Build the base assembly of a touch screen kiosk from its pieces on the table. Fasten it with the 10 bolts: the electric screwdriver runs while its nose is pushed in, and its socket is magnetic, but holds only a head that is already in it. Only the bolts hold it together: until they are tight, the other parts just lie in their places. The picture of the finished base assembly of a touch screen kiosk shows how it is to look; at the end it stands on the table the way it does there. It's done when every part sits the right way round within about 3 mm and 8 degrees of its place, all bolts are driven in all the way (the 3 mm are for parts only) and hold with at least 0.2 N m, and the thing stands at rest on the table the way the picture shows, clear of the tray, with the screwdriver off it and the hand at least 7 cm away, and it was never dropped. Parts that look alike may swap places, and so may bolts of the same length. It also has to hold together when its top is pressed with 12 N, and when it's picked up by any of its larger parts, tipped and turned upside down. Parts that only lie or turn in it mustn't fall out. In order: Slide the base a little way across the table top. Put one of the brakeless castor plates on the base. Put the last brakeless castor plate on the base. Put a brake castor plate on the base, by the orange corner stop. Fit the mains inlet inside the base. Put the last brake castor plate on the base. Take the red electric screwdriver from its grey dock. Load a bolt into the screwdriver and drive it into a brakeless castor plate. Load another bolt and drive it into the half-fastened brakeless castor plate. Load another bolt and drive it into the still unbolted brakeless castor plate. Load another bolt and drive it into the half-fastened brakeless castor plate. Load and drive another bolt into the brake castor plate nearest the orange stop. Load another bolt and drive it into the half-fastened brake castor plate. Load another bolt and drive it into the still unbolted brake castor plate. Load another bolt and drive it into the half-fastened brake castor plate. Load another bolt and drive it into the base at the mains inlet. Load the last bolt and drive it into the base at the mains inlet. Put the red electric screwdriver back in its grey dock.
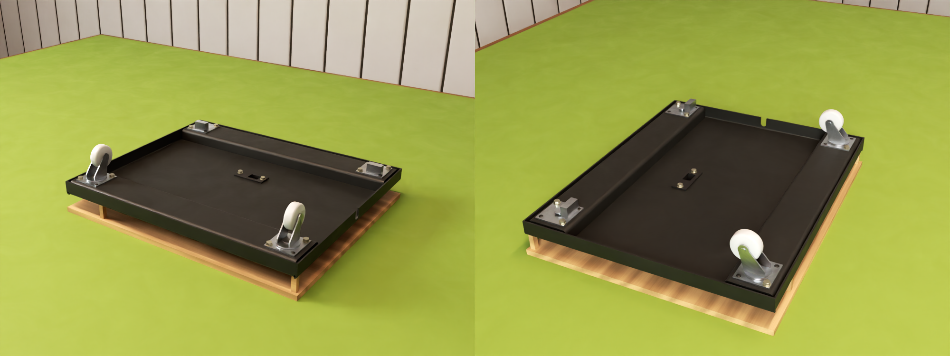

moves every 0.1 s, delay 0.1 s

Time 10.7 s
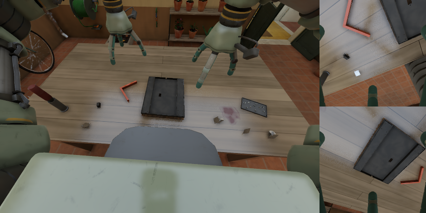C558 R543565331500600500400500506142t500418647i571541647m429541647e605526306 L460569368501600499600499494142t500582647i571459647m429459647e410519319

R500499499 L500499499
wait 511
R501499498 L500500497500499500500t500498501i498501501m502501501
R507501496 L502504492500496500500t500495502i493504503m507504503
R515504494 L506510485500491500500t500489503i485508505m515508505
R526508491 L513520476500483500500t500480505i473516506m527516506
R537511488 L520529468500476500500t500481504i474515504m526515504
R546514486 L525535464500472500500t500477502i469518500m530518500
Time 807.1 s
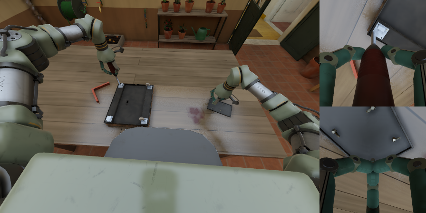C558 R588643354496599509400495503000t500493632i507504632m493504633e621585284 L426611386502600500584498446025t500522645i515489644m482492645e401542320

L499476498t501478488i478521481
L500474498t501478488m525511484
L501481497t501478488i477521481
L501488499t501478488i476521480
Lt501478488
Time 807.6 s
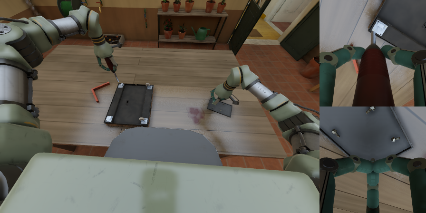C558 R588643353496599509400495503000t500493632i507504632m493504633e621585283 L426604386502600500584499446025t500522645i516489644m482492645e400537319

Lt501478488
Lt501478488
Lt501478488
L500497497t501478488
Lt501478488
Lt501478488
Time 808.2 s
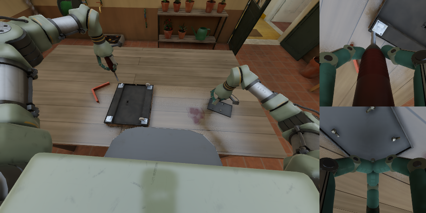C558 R588643353496599509400495503000t500493632i507504632m493504633e621585283 L426603386502600500584499446025t500522645i516489644m482492645e401537319

Lt501478488
Lt501478488
Lt501478488
Lt501478488
Lt501478488
Lt501478488
Lt501478488
Lt501478488
Ri495496496 Lt501478488
Lt501478488
Lt501478488
Lt501478488
Lt501478488i477520480
Lt501478488
Lt501478488
Lt501478488i476520480
Lt501478488
Lt501478488
Lt501478488
Lt501478488m525512484
Lt501478488
Lt501478488
Lt501478488
Lt501478488
Lt501478488
Lt501478488
Lt501478488
Lt501478488
Lt501478488
Lt501478488
Lt501478488
Lt501478488
Lt501478488
Lt501478488
Lt501478488
Lt501478488
Lt501478488
Lt501478488
Lt501478488
Lt501478488m524512484
Lt501478488
Lt501478488
Lt501478488
Lt501478488
Lt501478488
Lt501478488
Lt501478488
Lt501478488
Lt501478488
Lt501478488
Rt500503499 Lt501478488
Lt501478488
Lt501478488
Lt501478488
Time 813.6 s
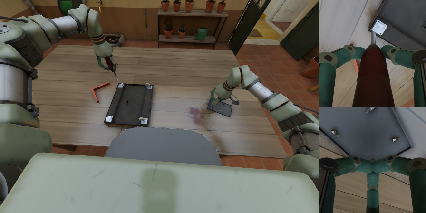C558 R588643353496599509400495503000t500493632i507504632m493504633e621585283 L426603386502600500584499446025t500522645i515489644m482492644e400537319

Lt501478488
Lt501478488
Lt501478488
Lt501478488
Lt501478488
R499498498500498500500 L502497497500501499500t501478488
R496496497501493501500 L507496493500502497500t501478488
R492494495501484501500 L515495487500505494500t501478488
R486491493503472502500 L526494477500508489500t501478488
R481490492504461503500 L535494469500512485500t501478488
R479491491505454504500 L540496464501514482500t501478488
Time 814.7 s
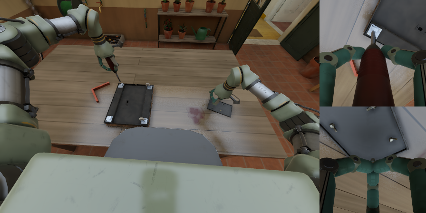C558 R586642352493599510401494488000t500493632i507504632m493504633e622584283 L430603383507600500581494442025t500522645i515489644m482492644e398537317

R477493491506451504500 L543499463502515481500t501478488
R476496491507451504500 L544502462502514480500t501478488
R475497491509451504500 L545503462503514480500t501478488
R474496490510451504500 L545504462504514479500t501478488
R474495490511451504500 L545504461505514479500t501478488
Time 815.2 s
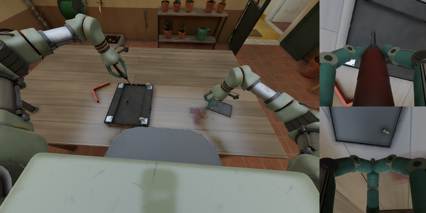C558 R575640348480598509436494423000t500493632i507504632m493504633e624582282 L450603367535594498562475426025t500522645i515489644m482492644e387545310

R474494490512451504500 L544504461505514479500t501478488
R475495490513452504500i495495496 L544504461506513479500t501478488
R476496490515452504500 L544504462507513479500t501478488i475520480
R477497489516452504500 L544504461507512479500t501478488
R476497489517452505500 L544503460508512480500t501478488
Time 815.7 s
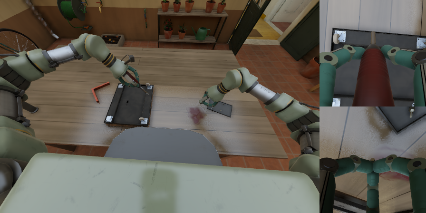C558 R564638344468594509501509400000t500493632i507504632m493504633e624581282 L469606352560580497538468413025t500522645i515489644m482492644e382557305

R476497489518453505500 L545503459509511480500t501478488
R475496490519454505500 L545505462509510480500t501478488
R475496491521454504500 L544507467508509482500t501478488
R475496491522455504500 L540511474506506486500t501478488
R475496491523455504500 L535512481505504491500t501478488
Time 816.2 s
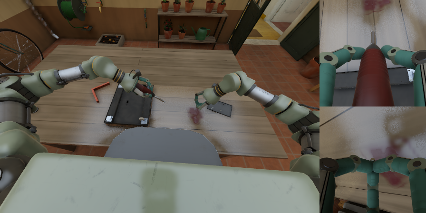C558 R555637341457590508555533423000t500493632i507504632m493504633e625581281 L486607338577563495518471406025t500522645i515489644m482492644e381567302

R476496490523456505500 L526510489503502495500t501478488
R475496491525456505500 L517506494t501478488
R475497491526457505500 L508503497t501478488
R474498491527458505500 Lt501478488
R474497490528458505500 Lt501478488
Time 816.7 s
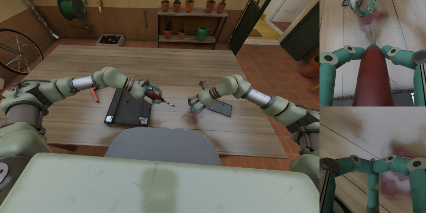C558 R545636338447584507583554484000t500493632i507504632m493504633e624582282 L497612334582557495512474404025t500522645i515489644m482492644e386574304

R474496489529459505500 Lt501478488
R474495489530460505500 Lt501478488
R475496490531461505500 Lt501478488
R475495491531462505500 Lt501478488
R478495493529466504500 Lt501478488
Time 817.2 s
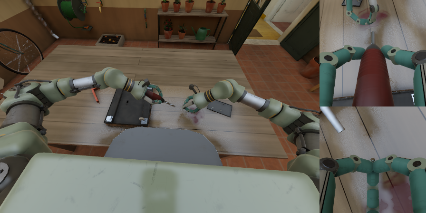C558 R534635334437577506568551553000t500493632i507504632m493504633e623584282 L497612334582557495512474404025t500522645i515489644m482492644e386574304

R483495494523474504500 Lt501478488
R489497495516482503500 Lt501478488
R494498497509490502500 Lt501478488
Lt501478488
Lt501478488
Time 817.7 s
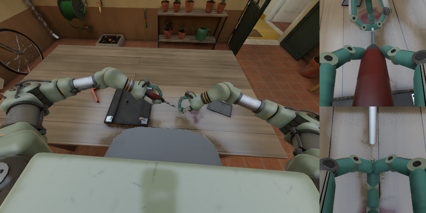C558 R527634332430572505540532586000t500493632i507504632m493504633e621585283 L497612334582557495512474404025t500522645i515489644m482492644e386574304

Lt501478488
Lt501478488
Lt501478488
Lt501478488
R500499498500500499500 Lt501478488
Lt501478488
Lt501478488
Lt501478488
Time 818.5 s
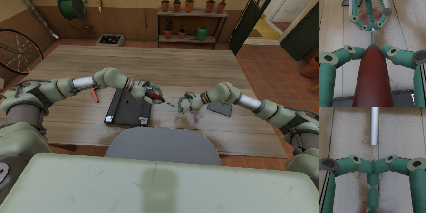C558 R527634332431572505539531587000t500493632i507504632m493504633e621585283 L497612334582557495512474404025t500522645i515489644m482492644e386574304

Lt501478488
Lt501478488
Lt501478488
Lt501478488
Lt501478488
Lt501478488
Lt501478488
Lt501478488
Lt501478488
Lt501478488
Lt501478488
Lt501478488
Lt501478488
Lt501478488
Lt501478488
Lt501478488
Lt501478488
Lt501478488
Lt501478488
Lt501478488
Lt501478488
R498497499 Lt501478488
R495496500498500499500 Lt501478488
R492494499497500498500 Lt501478488
R490493499497500497500 Lt501478488
R491493498497500498500 Lt501478488
R493495499 Lt501478488
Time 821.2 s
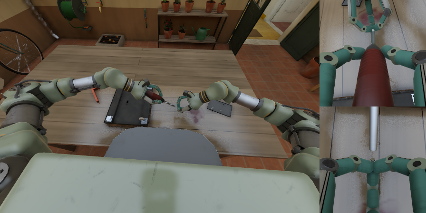C558 R525633332432573503539533586000t500493632i507504632m493504633e620585285 L497612334582557495512474404025t500522645i515489644m482492644e386574304

R496496500 Lt501478488
R497497500 Lt501478488
R498497500 Lt501478488
R498498499 Lt501478488
R498498499 Lt501478488
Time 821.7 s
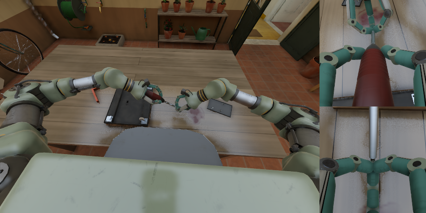C558 R523632332433574502540534585000t500493632i507504632m493504633e618584287 L497612334582557495512474404025t500522645i515489644m482492644e386574304

Lt501478488
R498499499 Lt501478488
Lt501478488
R498499498500500499500 Lt501478488
R499499499500501497500 Lt501478488
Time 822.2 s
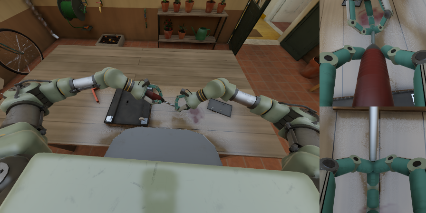C558 R523632332433574502540534585000t500493632i507504632m493504633e618584288 L497612334582557495512474404025t500522645i515489644m482492644e386574304

R499499499500500495500 Lt501478488
R499498499500500493500 Lt501478488
R500497499500500491500 Lt501478488
R500496499500500491500 Lt501478488m525511484
R500496499500500492500 L501497499497498500500t501478488
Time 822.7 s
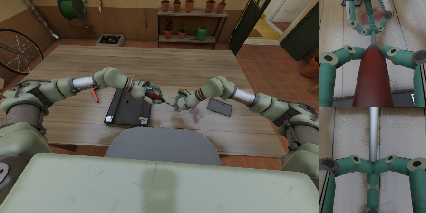C558 R522632332438578502542531585000t500493632i507504632m493504633e617582290 L497612334582557495512474404025t500522645i515488644m481492644e386574304

Ri495495495 L501497498491494500500t501478488
R499498499500500497500 L501497498491494500500t501478488
L501497498499499500500t501478488e502497502
L501497498510507499500t501478488
R499498499 L501497499517512499500t501478488
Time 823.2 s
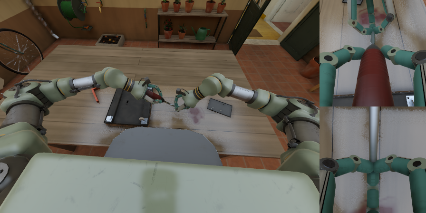C558 R523631332444583502544528585000t500493632i507504632m493504633e615580293 L497612333582557495517467407025t500522645i515488644m482492645e386574304

L501498499514510499500t501478489
L501498499502502500500t501478489
R499498499 L501498498493495500500t501478488
L500497498t501478488
L498496498t501478488
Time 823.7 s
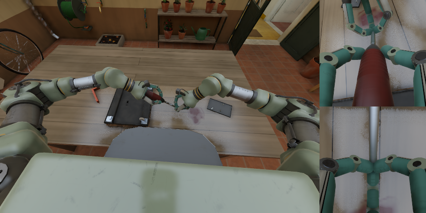C558 R523631332444583502545528585000t500493632i507504632m493504633e615580293 L497612334582557495510476403025t500522645i515488644m482492645e386573305

L494493498t501478489
L490491499t501478489
L487488499t501478489
Rt500503498i495498497 L488489500t501478488
R500500499t500503498i495499497m505497496 Lt501478488
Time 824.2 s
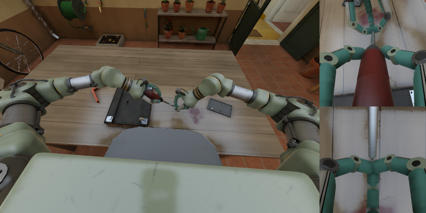C558 R522631332444583502544528585000t500493632i507502631m494504633e615580294 L495610333582557495512474404025t500522645i515488644m482492645e384572303

Rt500504498i494498497m506496496 L497496499t501478488
Rt500504497i494498496m506496495 Lt501478488
Rt500505497i493497496m507495495 Lt501478488
Lt501478488
Lt501478488
Lt501478488
Lt501478488
Lt501478488
Lt501478488
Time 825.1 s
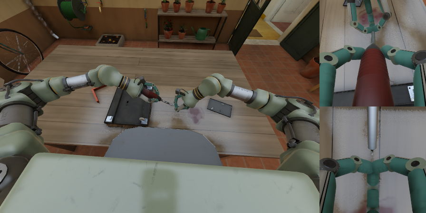C558 R522632332444583502545528585000t500494632i506502632m494504633e615580294 L493609334582557495512474404025t500522645i515488644m482492645e383571302

Lt501478488
Lt501478488
Lt501478488
Lt501478488
Lt501478488
Lt501478488
Lt501478488
Lt501478488
Lt501478488
Lt501478488
Lt501478488
Lt501478488
Lt501478488
Lt501478488
Lt501478488
Lt501478488
Lt501478488
Lt501478488
Lt501478488
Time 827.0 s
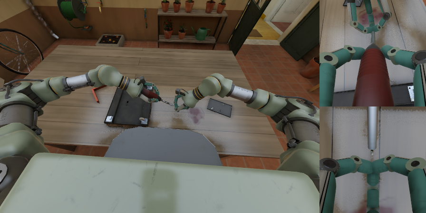C558 R522632332444583502545528585000t500494632i506502632m494504633e615580294 L493609334582557495512474404025t500522645i515488644m482492645e383571302

Lt501478488
Lt501478488
Lt501478488
Lt501478488
Lt501478488
Lt501478488
Lt501478488
Lt501478488
Lt501478488
Lt501478488
Lt501478488
Lt501478488
Lt501478488
Lt501478488
Lt501478488
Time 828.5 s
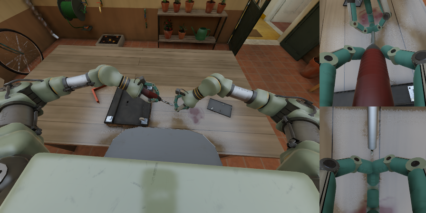C558 R522632332444583502545528585000t500494632i506502632m494504633e615580294 L493609334582557495512474404025t500522645i515488644m482492645e383571302

Lt501478488
Lt501478488
Lt501478488
Lt501478488
Lt501478488
Lt501478488
Lt501478488
Lt501478488
Lt501478488
Lt501478488
Lt501478488
Lt501478488
Lt501478488
Lt501478488
Lt501478488
Lt501478488
Lt501478488
Lt501478488
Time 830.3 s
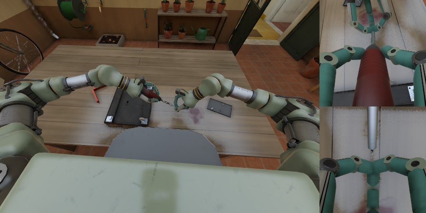C558 R522632332444583502545528585000t500494632i506502632m494504633e615580294 L493609334582557495512474404025t500522645i515488644m482492645e383571302

Lt501478488i476521480
Lt501478488
Lt501478488m524512484
Lt501478488
L499498499t501478488
L496496499t501478488
R502499499498502500500 L491494498500500502500t501478488
R507500500495507499500 L481489496499499507500t501478488
R513501501490514498500t500503498i495499497m505496496 L470484492498499514500t501478488
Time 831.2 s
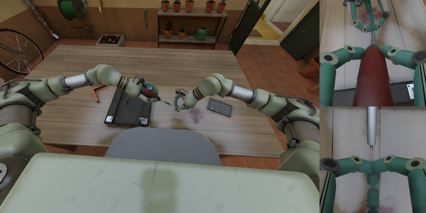C558 R523632332444583502545529584000t500494632i506502632m494504633e615580293 L491608333582557495512474404025t500522645i515489644m482492644e382571302

R522503502483523497500t500505497i494498496m507496495 L458480487497498521500t501478488
R530504503478531496500 L449479482496498527500t501478488
R536505504475537495500t500502498i496499497m505497496 L446480480496497531500t501478488
R538505504474539494500t500498500i500501500m500499499 L446482480496497533500t501478488
R538505505474540493500t500495501i503503501m497501500 L446486481496496533500t501478488
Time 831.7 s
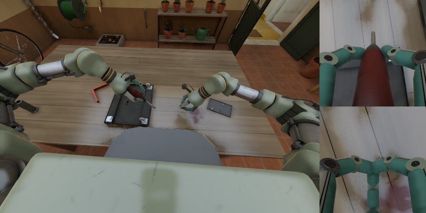C558 R535634334450586499577545546000t500493632i506502632m494504633e619579290 L470601327556583493525476406025t500522645i515489644m482492644e375553298

R537505505475541493500t500495501i504503501m496501500e507500493 L446491482496496533500t501478488
R537505506476541493500 L445497482497495533500t501478488e500468499
R537505505477541493500t500498500i503502500m498501500 L446502481498495533500t501478488
R537504505477541492500 L447504481499495533500t501478488
R537506504478542492500t500498500m499501500 L450506482499496532500t501478488
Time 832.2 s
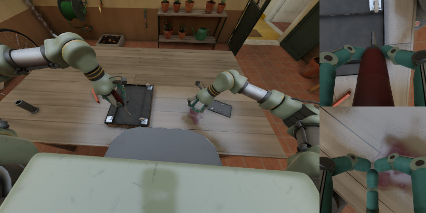C558 R549637336456590496589543486007t500488633i510506633m490505633e622579287 L449601320518598492539485409025t500522645i515489644m482492644e374543296

R537507504479543491500m499501500 L458508485500496528500t501478488
R537507504480543491500i501501500m498501500e504502497 L467509489500497522500t501478488
R537507504480543491500 L479509493t501478488e505496504
R538507504481543491500 L489508496500499507500t501478488i476520480
R538506504482543490500 L496504498t501478488
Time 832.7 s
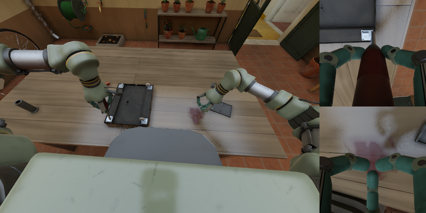C558 R564639338464593492565519427011t500487633i512507632m488507633e624578284 L434605315487599492546498411025t500522645i515489644m482492644e375537297

R538507504483543489500 Lt501478488
R537508504484543489500 Lt501478488
R535508504485540490500 Lt501478488
R528508502488533492500 Lt501478488
R519507500492523494500 Lt501478488i475520480
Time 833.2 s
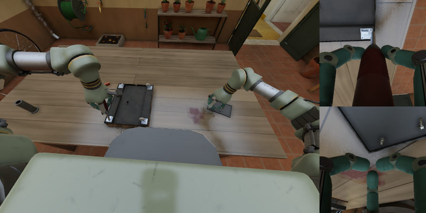C558 R579643340472595489512492401011t500487633i512507632m488507633e625577283 L433606315486599492546499411025t500522645i515489644m482492644e375537298

R510504499496513496500 Lt501478488
Lt501478488
Lt501478488
Lt501478488
Lt501478488
Lt501478488
Lt501478488
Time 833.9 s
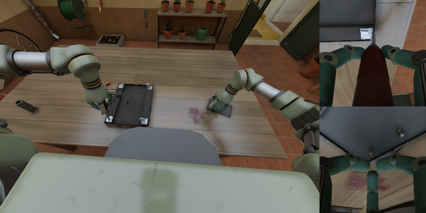C558 R583645340475596488495486401011t500487633i512507632m488507633e625577283 L433606315486599492546499411025t500522645i515489644m482492644e375537298

Lt501478488
Lt501478488
Lt501478488
Lt501478488
Lt501478488
Lt501478488
Lt501478488
Lt501478488
Lt501478488
Lt501478488
Lt501478488
Lt501478488
Lt501478488
Lt501478488
Lt501478488
Lt501478488
Lt501478488
Lt501478488
Lt501478488
Lt501478488
Lt501478488
Lt501478488
L499500500t501478488
L499502501t501478488
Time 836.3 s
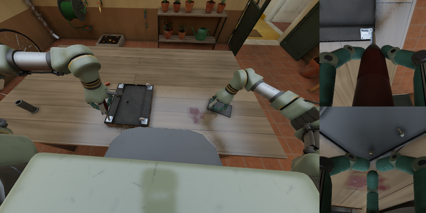C558 R583645340475596488495486401011t500487633i512507632m488507633e625577283 L433606315486599492546499411025t500522645i515489644m482492644e375537298

L498505502t501478488
L499506502t501478488
L499505501t501478488
L500503500t501478488
L500501500t501478488
